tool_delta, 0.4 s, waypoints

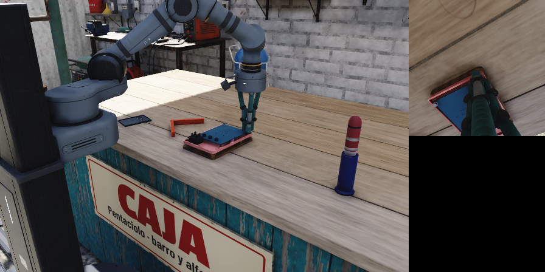R 142 436 1115, -1 100 3, 87 3 -49, 12. Base. Camera 1242, -1 38 92, 100 2 0

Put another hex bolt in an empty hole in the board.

R495502503498502584496
